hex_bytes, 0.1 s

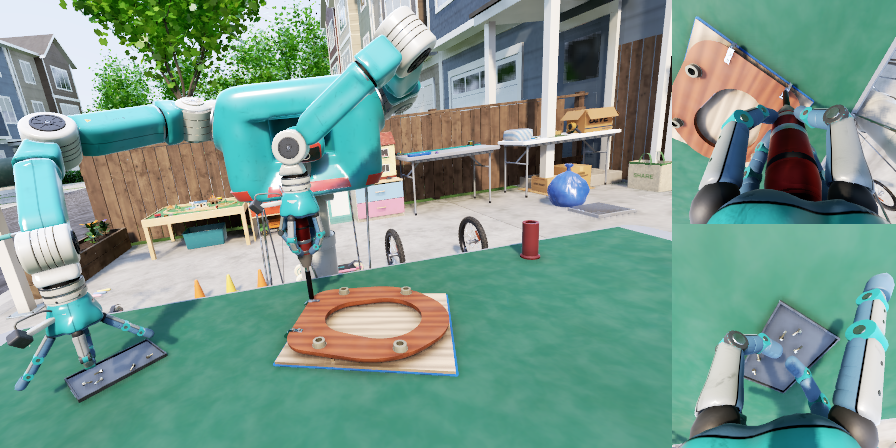R -470 339 535, 2 100 1, -58 0 81, 9, tips 0 -11 111, 94 0 111, 0 11 111, -96 0 109. L -96 232 717, -2 100 1, -92 -2 39, 28, tips 0 23 122, 17 0 122, 0 -18 123, -24 0 122. Base. Camera 382, -3 25 97, 99 12 0

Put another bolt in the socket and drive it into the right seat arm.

800800800800800800ECA80080080080080080080080080080080080080180280C800800800E59800800800800800800800800800800800800800800800
